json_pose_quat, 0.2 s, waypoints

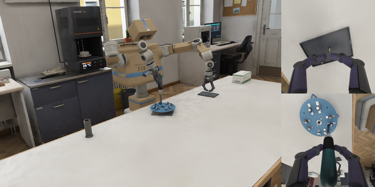R 387 -129 189, 13 35 -93, -94 35 0, 24, tips 0 -19 145, 0 21 145. L 456 355 29, 0 -1 -100, 99 -11 0, 7, tips 0 12 130, 0 -12 131. Base. Camera 1536 -1216 643, -75 59 -31, 63 77 -7
{"right": {"position": [0.387, -0.129, 0.189], "rotation": [0.157, -0.560, 0.806, 0.111], "gripper": 0.024, "thumb": [0.000, -0.019, 0.145], "index": [0.000, 0.021, 0.145]}, "left": {"position": [0.456, 0.355, 0.029], "rotation": [0.003, 0.744, 0.668, -0.003], "gripper": 0.007, "thumb": [0.000, 0.012, 0.130], "index": [0.000, -0.012, 0.131]}, "base": [0.000, 0.000, 0.000]}

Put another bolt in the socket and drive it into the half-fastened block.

{"right": {"position": [0.387, -0.129, 0.190], "rotation": [0.157, -0.560, 0.806, 0.112], "gripper": 0.009, "thumb": [0.000, 0.008, 0.132], "index": [0.000, -0.019, 0.123]}}
